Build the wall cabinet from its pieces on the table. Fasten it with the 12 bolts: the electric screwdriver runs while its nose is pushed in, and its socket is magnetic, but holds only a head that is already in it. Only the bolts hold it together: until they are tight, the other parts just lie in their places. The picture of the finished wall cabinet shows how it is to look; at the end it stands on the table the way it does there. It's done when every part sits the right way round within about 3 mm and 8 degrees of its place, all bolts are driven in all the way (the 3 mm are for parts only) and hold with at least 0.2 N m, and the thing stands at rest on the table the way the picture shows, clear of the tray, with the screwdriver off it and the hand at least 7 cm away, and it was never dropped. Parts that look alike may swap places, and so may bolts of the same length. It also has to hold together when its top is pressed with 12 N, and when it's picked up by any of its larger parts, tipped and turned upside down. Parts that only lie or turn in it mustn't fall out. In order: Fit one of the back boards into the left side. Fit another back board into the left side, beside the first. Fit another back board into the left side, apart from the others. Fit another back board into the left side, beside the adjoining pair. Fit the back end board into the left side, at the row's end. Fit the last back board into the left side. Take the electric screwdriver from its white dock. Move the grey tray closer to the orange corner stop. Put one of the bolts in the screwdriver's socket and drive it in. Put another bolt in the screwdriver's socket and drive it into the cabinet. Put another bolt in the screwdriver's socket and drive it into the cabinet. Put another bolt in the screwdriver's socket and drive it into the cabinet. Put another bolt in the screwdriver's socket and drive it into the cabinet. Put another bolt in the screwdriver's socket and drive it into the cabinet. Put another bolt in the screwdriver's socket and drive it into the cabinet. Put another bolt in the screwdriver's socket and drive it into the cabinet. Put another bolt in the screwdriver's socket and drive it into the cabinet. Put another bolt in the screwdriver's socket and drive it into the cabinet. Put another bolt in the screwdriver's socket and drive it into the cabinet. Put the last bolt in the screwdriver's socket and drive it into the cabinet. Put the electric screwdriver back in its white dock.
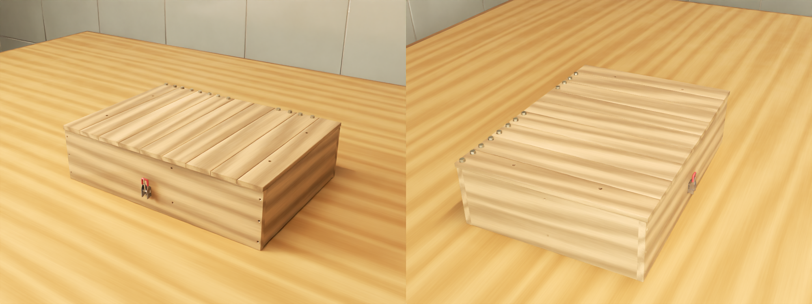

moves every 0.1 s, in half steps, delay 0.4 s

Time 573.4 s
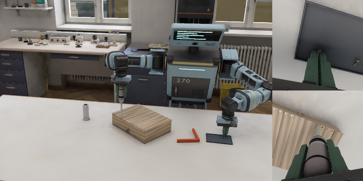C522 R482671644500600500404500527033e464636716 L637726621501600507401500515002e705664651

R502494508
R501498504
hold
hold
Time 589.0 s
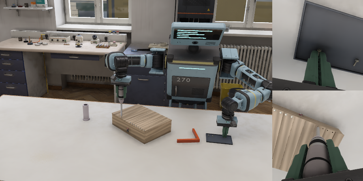C522 R482672644500600498404500527032e463636717 L637726621501600507401500515002e704663651

hold
hold
hold
hold
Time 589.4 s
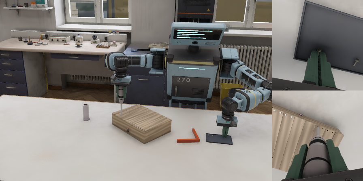C522 R482672644499600498404500527032e463636717 L637726621501600507401500515002e704663651

hold
hold
hold
hold
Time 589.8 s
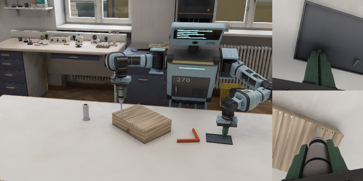C522 R482673644499600498404500527032e463636717 L637726621501600507401500515002e704663651

hold
hold
hold
R498504501
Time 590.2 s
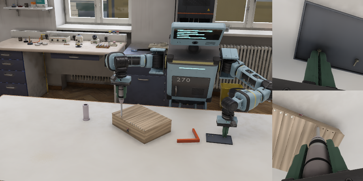C522 R482673644500600498404500527032e463636717 L637726621501600507401500515002e704663651

R498490501
R499480498
R499474498
R501476504
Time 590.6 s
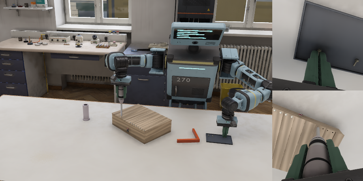C522 R482673644500600498404500527032e463636717 L637726621501600507401500515002e704663651

R505488509
hold
R501500502
hold
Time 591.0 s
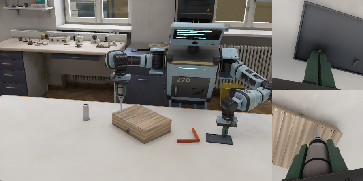C522 R481668644500600499404500527032e464635716 L636726621501600507401500515002e704663651

hold
hold
hold
hold
hold
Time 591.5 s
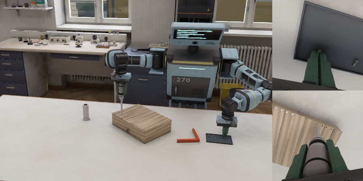C522 R482668645500600499404501527032e463635717 L636726621501600507401500515002e704663651

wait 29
L500500500
L500494500
L500486500501502502500
L494472502502506508500
L482464503502512516500
L458462505503522526500
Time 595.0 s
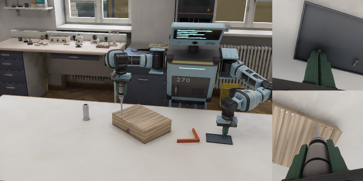C522 R482668645500600499404500527032e463635717 L636726621501600507401500515002e704663651

L433466512503532534500
L409470517501534539500
L396470521499534542500
L392468522497534540500
